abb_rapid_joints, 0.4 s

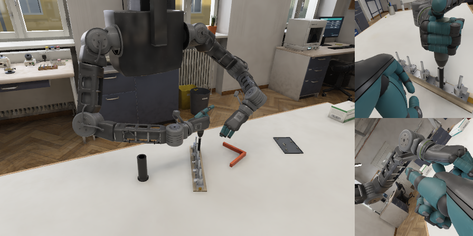R joints 13 22 -53 100 112 -52 0, 261 131 216, -78 63 -2, 63 78 0, 0, tips 65 96 80, 22 33 66, 5 31 60, -11 32 66. L joints 14 54 -35 110 90 -68 -33, 368 181 131, -35 -14 -93, -36 93 0, 1, tips 18 -35 106, 18 -59 108, 7 -43 74, -10 -40 66. Torso joints 416. Base. Camera 997 -493 685, -74 49 -46, 55 84 1
T_ROB_R: MoveAbsJ [12.5,21.9,-53.1,100.4,112.1,-51.6,0.1], vmax, fine, tool0;
T_ROB_R: g_MoveTo 0.0;
T_ROB_R: Set_thumb [64.7,95.7,79.6];
T_ROB_R: Set_index [21.8,33.4,66.5];
T_ROB_R: Set_middle [4.8,31.2,60.4];
T_ROB_R: Set_ring [-11.0,32.2,65.5];
T_ROB_L: MoveAbsJ [14.5,53.9,-34.9,110.3,90.0,-68.0,-32.8], vmax, fine, tool0;
T_ROB_L: g_MoveTo 0.8;
T_ROB_L: Set_thumb [17.6,-35.4,105.9];
T_ROB_L: Set_index [18.2,-59.0,108.1];
T_ROB_L: Set_middle [6.5,-43.4,74.3];
T_ROB_L: Set_ring [-9.8,-39.9,66.2];
Set_torso [415.9];
Set_base [0.0,0.0,0.0];

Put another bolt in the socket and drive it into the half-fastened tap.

T_ROB_R: MoveAbsJ [12.4,21.9,-53.0,99.9,112.2,-51.9,-0.5], vmax, fine, tool0;
T_ROB_R: Set_thumb [63.1,96.4,79.7];
T_ROB_R: Set_index [21.5,36.0,61.8];
T_ROB_R: Set_middle [4.7,34.6,57.1];
T_ROB_R: Set_ring [-11.5,35.2,61.0];
T_ROB_L: Set_thumb [17.7,-35.2,106.0];
T_ROB_L: Set_index [18.1,-59.2,108.2];
T_ROB_L: Set_middle [6.5,-43.4,73.6];
T_ROB_L: Set_ring [-9.9,-39.9,66.4];
